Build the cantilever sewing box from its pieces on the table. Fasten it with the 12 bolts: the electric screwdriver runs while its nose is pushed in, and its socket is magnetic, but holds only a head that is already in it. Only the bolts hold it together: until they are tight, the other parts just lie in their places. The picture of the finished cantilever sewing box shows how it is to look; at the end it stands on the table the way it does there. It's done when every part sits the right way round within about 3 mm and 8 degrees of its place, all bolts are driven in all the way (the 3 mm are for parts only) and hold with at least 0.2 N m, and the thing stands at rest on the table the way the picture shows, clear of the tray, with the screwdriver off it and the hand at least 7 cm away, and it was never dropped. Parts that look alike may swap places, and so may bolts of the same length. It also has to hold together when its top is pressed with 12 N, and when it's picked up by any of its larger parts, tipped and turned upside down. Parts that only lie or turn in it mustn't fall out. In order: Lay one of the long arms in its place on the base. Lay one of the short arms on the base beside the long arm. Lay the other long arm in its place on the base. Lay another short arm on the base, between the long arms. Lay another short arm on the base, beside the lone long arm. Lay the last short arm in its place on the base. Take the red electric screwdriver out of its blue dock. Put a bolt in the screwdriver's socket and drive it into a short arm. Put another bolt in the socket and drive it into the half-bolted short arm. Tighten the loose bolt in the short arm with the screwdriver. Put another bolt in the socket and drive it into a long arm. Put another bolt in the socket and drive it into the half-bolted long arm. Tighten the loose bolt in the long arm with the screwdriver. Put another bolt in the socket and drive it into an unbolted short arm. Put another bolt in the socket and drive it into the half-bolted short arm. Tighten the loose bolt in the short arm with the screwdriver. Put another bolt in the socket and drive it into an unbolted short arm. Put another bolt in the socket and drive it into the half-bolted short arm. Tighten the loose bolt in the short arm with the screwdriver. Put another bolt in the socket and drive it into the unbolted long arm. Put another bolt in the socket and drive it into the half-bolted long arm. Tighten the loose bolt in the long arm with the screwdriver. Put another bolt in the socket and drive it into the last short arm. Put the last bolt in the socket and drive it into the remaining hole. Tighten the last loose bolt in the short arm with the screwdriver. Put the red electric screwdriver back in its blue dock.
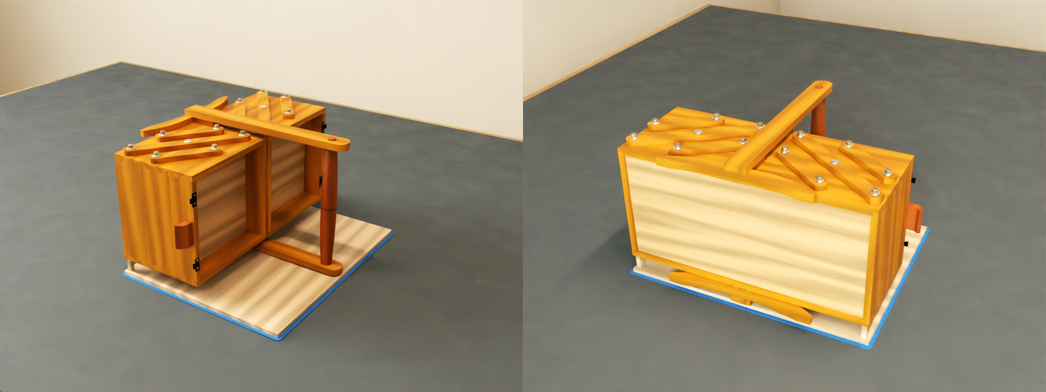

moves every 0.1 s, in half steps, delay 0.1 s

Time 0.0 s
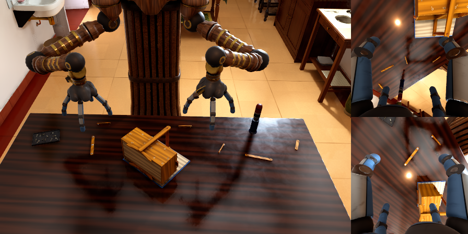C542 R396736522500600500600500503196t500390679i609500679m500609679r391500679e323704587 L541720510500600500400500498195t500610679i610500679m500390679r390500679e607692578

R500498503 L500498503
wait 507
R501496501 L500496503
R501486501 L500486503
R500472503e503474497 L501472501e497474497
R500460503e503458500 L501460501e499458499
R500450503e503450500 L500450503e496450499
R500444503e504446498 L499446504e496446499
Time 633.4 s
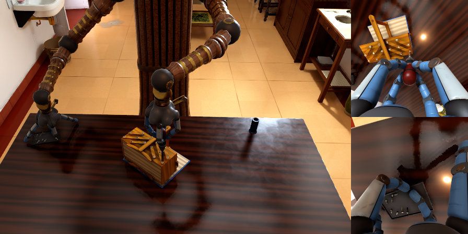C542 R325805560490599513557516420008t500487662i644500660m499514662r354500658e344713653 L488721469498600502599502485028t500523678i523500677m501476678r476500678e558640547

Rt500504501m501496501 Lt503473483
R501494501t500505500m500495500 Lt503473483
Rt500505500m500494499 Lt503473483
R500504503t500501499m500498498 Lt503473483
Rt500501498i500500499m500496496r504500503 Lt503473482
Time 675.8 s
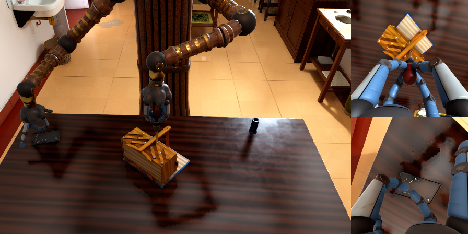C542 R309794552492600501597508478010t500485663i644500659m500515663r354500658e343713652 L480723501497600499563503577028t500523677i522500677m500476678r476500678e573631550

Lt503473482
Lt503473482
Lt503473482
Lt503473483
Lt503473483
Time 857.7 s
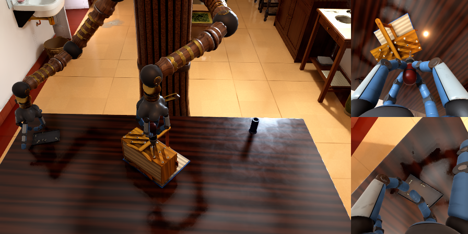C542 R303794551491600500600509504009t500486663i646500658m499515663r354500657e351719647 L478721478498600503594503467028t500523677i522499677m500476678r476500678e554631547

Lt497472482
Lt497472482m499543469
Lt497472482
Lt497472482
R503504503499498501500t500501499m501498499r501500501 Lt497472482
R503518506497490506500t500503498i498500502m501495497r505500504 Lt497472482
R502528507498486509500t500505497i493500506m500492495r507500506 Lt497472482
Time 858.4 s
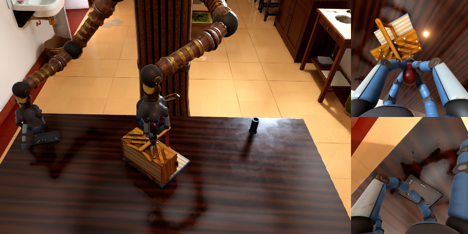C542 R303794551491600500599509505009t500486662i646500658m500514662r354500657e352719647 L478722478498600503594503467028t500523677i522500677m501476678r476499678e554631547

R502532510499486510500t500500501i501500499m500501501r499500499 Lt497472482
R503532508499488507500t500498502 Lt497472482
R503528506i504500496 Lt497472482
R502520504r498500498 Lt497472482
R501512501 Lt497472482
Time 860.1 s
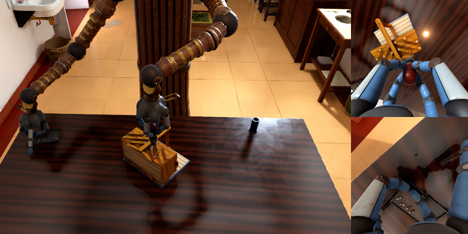C542 R303805552485599497598515515007t500487663i646500657m500513662r354500657e355723649 L478721478498600503594503467028t500523677i522500677m501476678r476499678e554631547

R503496503t500505500m500495500 Lt497472482
Rt500500499m500499499 Lt497472482
R501498501t500502498i497500503m500497497r503500503 Lt497472482
Ri494500505r506500505 Lt497472482r540500472
Ri492500506m500497498r507500506 Lt497472482
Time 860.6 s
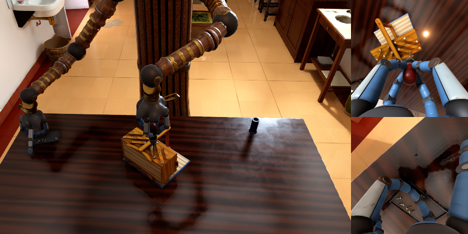C542 R303805552485599497598515515000t500490663i645500659m500510663r356500659e355723649 L478722478498600503594503467028t500523677i522500677m501476678r476499678e554631547

Ri492500506r508500506 Lt497472482m499543468
Ri494500505r507500506 Lt497472482r540500471
Ri496500504r506500505e510504490 Lt497472482
Ri496500503 Lt497472482
Ri497500502r499500499 Lt497472482
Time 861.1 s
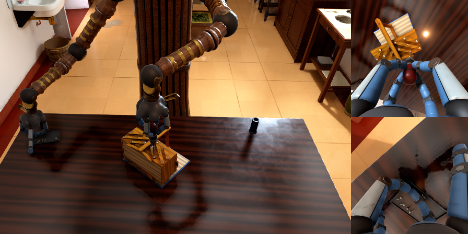C542 R303805552485599497598515515000t500490663i635500666m500510663r366500667e356723649 L478721478498600503594503467028t500523677i522500677m501476678r476500678e554631547

Ri500500499 Lt497472482
Ri499500501r498500499 Lt497472482
Rr501500501 Lt497472482
Ri498500501r502500501 Lt497472482
Ri499500500r499500499 Lt497472482
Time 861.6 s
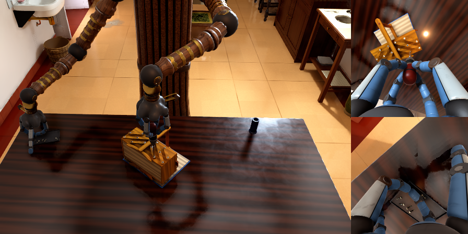C542 R303805552485599497598515515000t500490663i633500668m500510663r365500667e357724649 L478722478498600503594503467028t500523677i522500677m501476678r476500678e554631547

R509494502r499500499 Lt497472482
R516490501i499500500r502500501 Lt497472482
R521492498500500494500 Lt497472482
R524496498502500486500 Lt497472482
R524500498504500481500 Lt497472482
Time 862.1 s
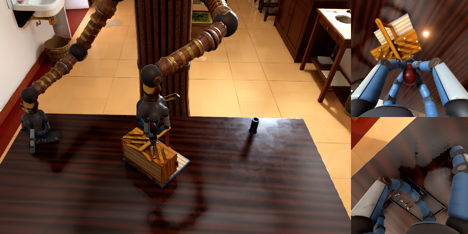C542 R307804551488599498598512515000t500490663i631500668m500510663r368500668e357724649 L478721478498600503594503467028t500523677i522500677m501476678r476500678e554631547

R521500498504498481500 Lt497472482
R517502499501498487500 Lt497472482
R510502501m500498499 Lt497472482
Rt500501500m500499500 Lt497472482
R504500501501500499500t500499500m500501500 Lt497472482
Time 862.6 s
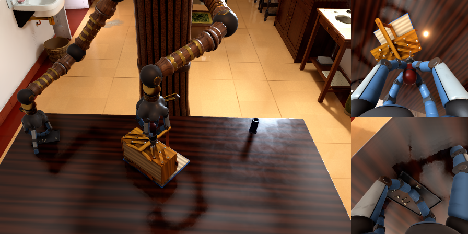C542 R311805551499600500599501516000t500490663i631500668m500510663r368500668e356722646 L478722478498600503594503467028t500523677i522500677m501476678r476500678e554631547

R503500503t500498500 Lt497472482
Rt500497500m500503500 L501496501t497472482
Rt500497500m500503500 Lt497472482
Rt500495500i501500499m500505500r499500499 Lt497472482
Ri508500494r494500495 Lt497472482
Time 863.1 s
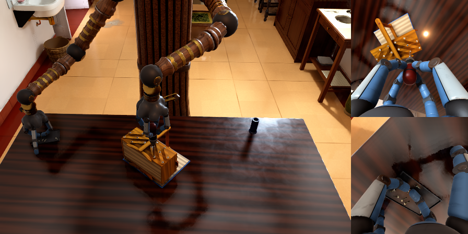C542 R311805551500600500599500516006t500487663i632500668m500512663r367500668e356722645 L478721478498600503594503467028t500523677i522500677m501476678r476500678e554631547

Ri511500492r490501492 Lt497472482
Ri509500494r487501490 Lt497472482
Ri505500497r493500495 Lt497472482
Ri504500497r496500497 Lt497472482
R501496501 Lt497472482
R503496497i502500498 Lt497472482
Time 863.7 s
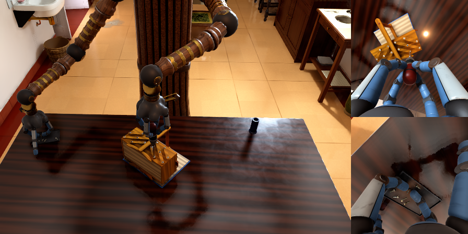C542 R311806551500600500599500516013t500484663i644500660m500516663r354500658e356722645 L478721478498600503594503467028t500523677i522500677m501476678r476500678e554631547

R504494493 Lt497472482
R504496490 Lt497472482
R504498490 Lt497472482
R504498493 Lt497472482
Lt497472482
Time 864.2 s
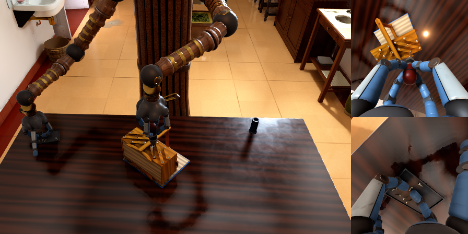C542 R312805548500600500599500516013t500484663i645500658m500516663r354500657e355721643 L478721478498600503594503467028t500523677i522500677m501476678r476500678e554631547

Lt497472482
Lt497472482
Lt497472482m498543468
Lt497472482
Lt497472482
Lt497472482
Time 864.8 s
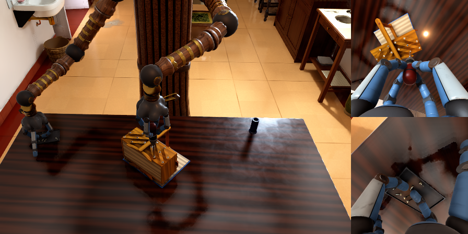C542 R312805548500600500599500516013t500484663i646500658m500516663r354500657e355721643 L478721478498600503594503467028t500523677i522500677m500476678r476500678e554631547

Lt497472482m499543468
Lt497472482
Lt497472482
Lt497472482
Lt497472482
Lt497472482
Lt497472482
Lt497472482
Lt497472482
Lt497472482
Lt497472482
Lt497472482
Lt497472482
Lt497472482
R500500503 Lt497472482
R499502504 Lt497472482
Lt497472482
Lt497472482
R503500503m500501501 Lt497472482
Rt500503501m500497501 Lt497472482
Rt500504501m500496501 Lt497472482
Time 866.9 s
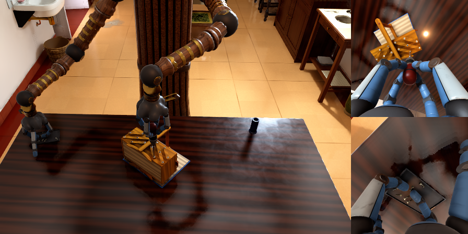C542 R311806548500600500599500516012t500484662i646500658m500515662r354500657e355721642 L478721478498600503594503467028t500523677i522500677m500476678r476500678e554631547

Rt500505500m500495500 Lt497472482
Rt500505500m500495500 Lt497472482
Rt500505500m500495500 Lt497472482
Rt500504501m500496501 Lt497472482
Rt500501499i498500502m500497498r503500502 Lt497472482
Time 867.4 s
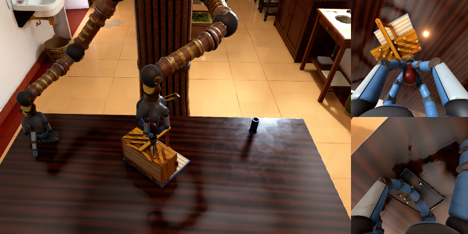C542 R311806548500600500599500516000t500492663i646500658m500508663r354500657e355721643 L478721478498600503594503467028t500523677i522500677m500476678r476500678e554631547

Ri495500505r506500505 Lt497472482
Ri493500506r508500506 Lt497472482
Ri493500506r507500505e523514484 Lt497472482
Ri496500503r507500505 Lt497472482
Ri496500503 Lt497472482
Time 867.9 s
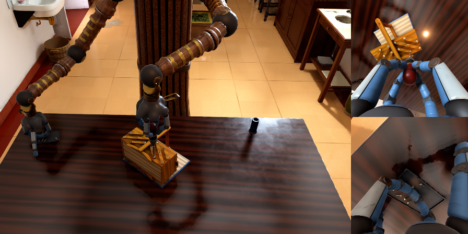C542 R311806548500600500599500516000t500492662i639500664m500508662r363500664e357723642 L478721478498600503594503467028t500523677i522500677m500476678r476500678e554631547

Rr503500503 Lt497472482
Ri497500502r504500503 Lt497472482
Lt497472482
R501500501i497500502 Lt497472482
Ri496500502 Lt497472482
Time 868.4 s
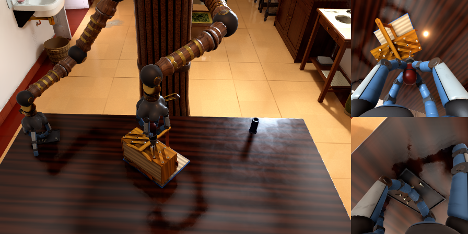C542 R312806548500600500599500516000t500492662i636500666m500508662r365500666e358724641 L478721478498600503594503467028t500523677i522500677m500476678r476500678e554631547

Lt497472482
Ri496500502 Lt497472482
Lt497472482
Lt497472482
Lt497472482
Lt497472482i466500477
Lt497472482
Lt497472482
Lt497472482
Lt497472482
Lt497472482
Lt497472482
Lt497472482
Lt497472482
Lt497472482
Lt497472482
Lt497472482
Lt497472482
Lt497472482
Lt497472482
Lt497472482
Lt497472482
Lt497472482
Lt497472482
Lt497472482
Lt497472482
Lt497472482
R501498501t500503499i498500502m500496498r503500502 L502494504t497472482
R501486501t500508494m500488491 L498482509500496503500t497472482
R506474500500502500500t500514488i495500503m500479481r506500504 L488468516499492504500t497472482
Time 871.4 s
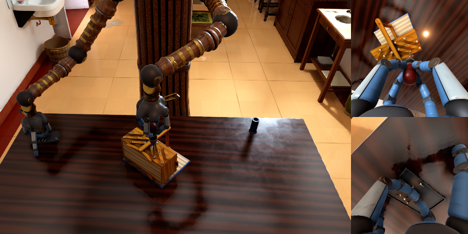C542 R311806548500600500599500516000t500492662i634500666m500508662r365500666e358723641 L478721478498600503594503467028t500523677i522500677m500476678r476500678e554631547

R520462494500508497500t500517484i492500505m500475475r508500505 L473468532498482511500t497472482
R535456486500514492500t500515487i492500505m500478479r508500505 L458478548497472521500t497472482
R554456474501524484500t500512490i493500504m500480483r508500505 L453484554497464527500t497472482
R571460465501532479500t500510492m500484487r504500502 L453486557498460531500t497472482e553506508
R579464459503538473500t500507494i501500500m500487490r500499500 L453496554503458535500t497472482
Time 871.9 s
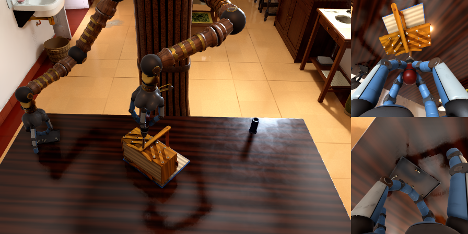C542 R319797544506600500600494505000t500493662i625500673m500507662r375500673e359724640 L468716487485599499598515487028t500523677i522500677m500476678r476500678e563629548

R581464460506542470500t500505496i504500498m500491493r496500498 L454510550504458537500t497472482e550530511
R576464462509544470500t500503498i506500496m500495496r493500496e505488453 L455522548506460538500t497472482
R575464463511546467500t500502498i508500495m500496497r491500495 L455526548509460538500t497472482e543552510
R572462463513544468500i509500495r491500494e508476453 L457526547511462538500t497472482
R572468466516542468500i507500495r493500495 L458532548513464539500t497472482
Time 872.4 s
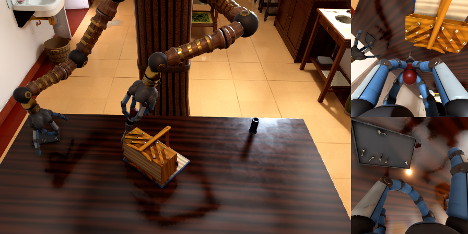C542 R340786533532595498588470464000t500493662i629500670m500507662r370500670e362724630 L453719499456589490586545525028t500523677i522500677m500476678r476500678e577634551

R569466463517542467500i504500497 L457526547513466539500t497472482
R572470466520542467500i505500496r497500498 L458534551516470536500t497472482
R571466465523540467500 L458526546514474532500t497472482
R571466465524538468500r499500499 L461524543512480528500t497472482
R575464463526534466500 L462518533509486522500t497472482
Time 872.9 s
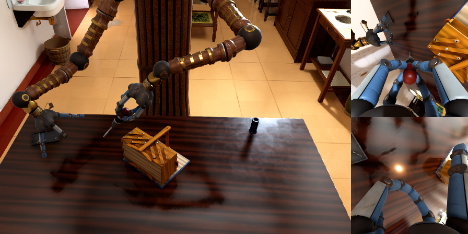C542 R361778523558582497554459427000t500493662i638500664m500507662r362500664e366722620 L440727511434573483555563554028t500523677i522500677m500476678r476500678e584652555

R576464462527532468500 L465512520508490515500t497472482
R575466460527530471500 L475504509503494508500t497472482
R571468462526526472500 L483502506t497472482
R565470468522520477500e512490470 L493498505t497472482
R560474474516516482500 Lt497472482
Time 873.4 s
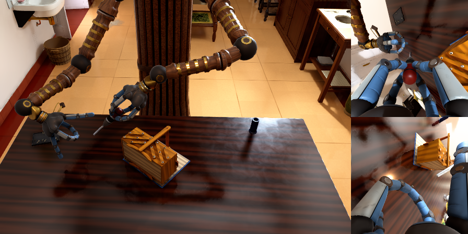C542 R382768512577564496519471406000t500493662i641500662m500507662r362500664e372721610 L431731515427566481543565562028t500523677i522500677m500476678r476500678e582665557

R552486482512512487500 L503496503t497472482
R542500490508508488500 Lt497472482
R532506494504504493500 Lt497472482
R523508499 Lt497472482
Lt497472482
